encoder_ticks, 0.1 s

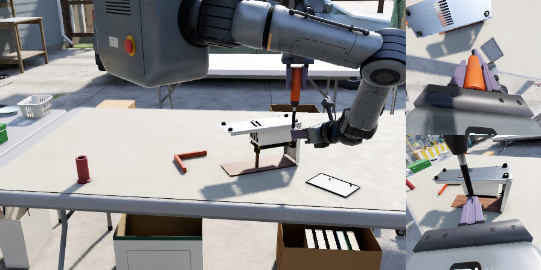R joints 76 50 -126 92 11 41 -123, 450 -113 172, 0 95 -32, 100 0 0, 2. L joints 115 -9 -113 82 -66 27 50, 450 -100 330, 0 0 -100, 74 -68 0, 35. Torso joints 484. Base. Camera -522 -924 642, 55 75 -36, 80 -60 -2
2911,2618,613,3097,2174,2510,653,2,3352,1945,767,2984,1294,2359,2613,35,484,0,0,2048

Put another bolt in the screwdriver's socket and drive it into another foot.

2911,2618,614,3096,2176,2512,654,0,3352,1944,766,2983,1294,2359,2613,25,484,0,0,2048
